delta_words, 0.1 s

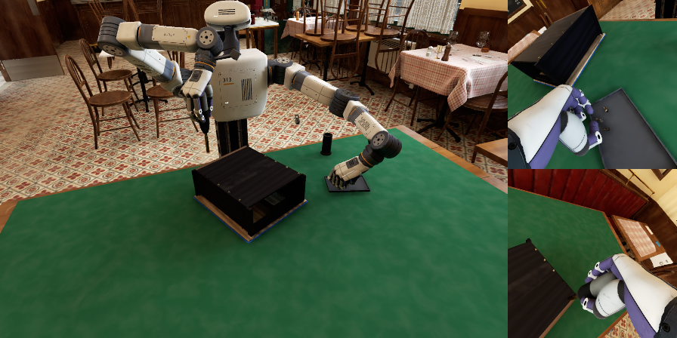R -172 368 865, 4 100 1, -50 3 -87, 25, tips 16 23 124, 24 62 125, 7 65 125, -11 44 56, -22 41 51. L 293 659 869, 0 99 16, 100 0 1, 6, tips 17 -32 106, 18 -62 108, 6 -43 74, -10 -40 66, -21 -39 60. Base. Camera 1441, -2 55 83, 100 4 0

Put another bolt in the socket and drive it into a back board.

R up 1 close 15t501524493i498491497m499487495r500500500l501500500 L right 0 tipaway 0 close 1t500500500i500500500m500500500r500500500l500500500 B500500500
